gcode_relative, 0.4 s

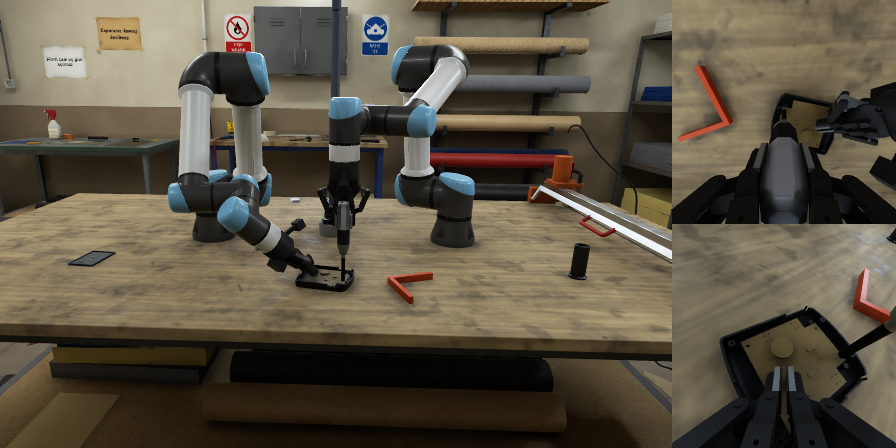R 447 -43 798, -41 62 -67, 69 69 21, 4. L 473 47 950, 0 0 -100, 0 -100 0, 31. Camera 1589 66 1260, -96 -3 -28, -4 100 1

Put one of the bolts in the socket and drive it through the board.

T1 G91 G1 X0.0 Y0.0 Z0.0 A0.0 B0.0 C0.0 S7.3
T2 G91 G1 X0.0 Y0.0 Z0.0 A0.0 B0.0 C0.0 S21.8
